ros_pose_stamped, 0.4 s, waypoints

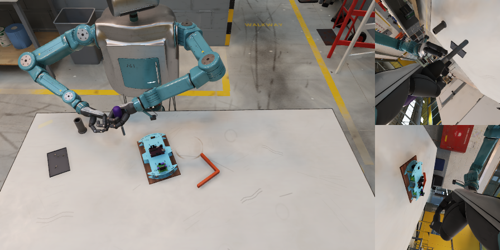R 463 -159 173, 84 22 -49, -13 97 22, 0, tips 18 41 105, 19 53 107, 7 45 63. L 513 -89 277, 86 -48 -16, 51 85 15, 0, tips 37 -65 102, 20 -35 71, 5 -35 71. Base. Camera 1229 234 1148, -64 0 -77, 1 100 -1
right_pose: {position: {x: 0.4631, y: -0.1592, z: 0.1730}, orientation: {x: -0.001, y: 0.863, z: 0.127, w: 0.490}}
right_gripper: {position: 0.0000}
right_thumb: {thumb_x: 0.0183, thumb_y: 0.0407, thumb_z: 0.1052}
right_index: {index_x: 0.0195, index_y: 0.0534, index_z: 0.1069}
right_middle: {middle_x: 0.0066, middle_y: 0.0448, middle_z: 0.0630}
left_pose: {position: {x: 0.5129, y: -0.0894, z: 0.2769}, orientation: {x: 0.250, y: 0.720, z: -0.114, w: 0.637}}
left_gripper: {position: 0.0000}
left_thumb: {thumb_x: 0.0368, thumb_y: -0.0653, thumb_z: 0.1016}
left_index: {index_x: 0.0198, index_y: -0.0352, index_z: 0.0714}
left_middle: {middle_x: 0.0055, middle_y: -0.0348, middle_z: 0.0707}
base: {forward: 0.0000, left: 0.0000, turn_left: 0.000}

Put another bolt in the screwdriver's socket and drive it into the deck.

right_pose: {position: {x: 0.4475, y: -0.1009, z: 0.1511}, orientation: {x: -0.135, y: 0.791, z: 0.155, w: 0.576}}
right_thumb: {thumb_x: 0.0188, thumb_y: 0.0446, thumb_z: 0.1031}
right_index: {index_x: 0.0193, index_y: 0.0505, index_z: 0.1048}
right_middle: {middle_x: 0.0065, middle_y: 0.0448, middle_z: 0.0636}
left_pose: {position: {x: 0.5126, y: -0.0895, z: 0.2771}, orientation: {x: 0.251, y: 0.721, z: -0.114, w: 0.636}}
left_thumb: {thumb_x: 0.0336, thumb_y: -0.0750, thumb_z: 0.0957}
left_index: {index_x: 0.0220, index_y: -0.0462, index_z: 0.0554}
left_middle: {middle_x: 0.0055, middle_y: -0.0428, middle_z: 0.0537}
